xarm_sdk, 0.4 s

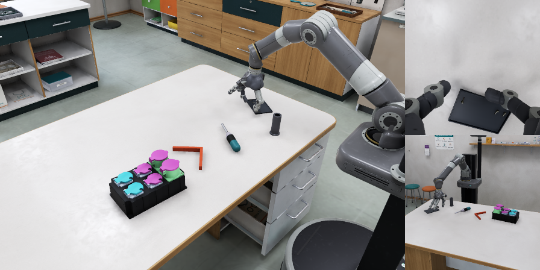R 703 -82 60, 6 2 -100, 96 -26 5, 58, tips 0 -51 176, 30 124 157, 0 30 161, -30 125 157. Base. Camera -129 1197 915, 55 -61 -57, -74 -67 1
arm.set_servo_cartesian([702.8, -82.3, 60.3, 177.1, -2.0, 74.9])
arm.set_gripper_position(321)
arm.move_thumb(0.0, -50.7, 175.6)
arm.move_index(30.3, 124.1, 157.4)
arm.move_middle(0.0, 30.1, 160.7)
arm.move_ring(-30.3, 124.9, 156.8)
base.move(0.0, 0.0, 0.0)

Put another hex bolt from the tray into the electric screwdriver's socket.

arm.set_servo_cartesian([734.8, -161.8, 50.3, 175.7, -2.4, 54.1])
arm.set_gripper_position(129)
arm.move_thumb(0.0, -31.2, 158.0)
arm.move_index(30.3, 124.3, 157.1)
arm.move_middle(0.0, 14.6, 160.5)
arm.move_ring(-30.3, 125.0, 156.2)
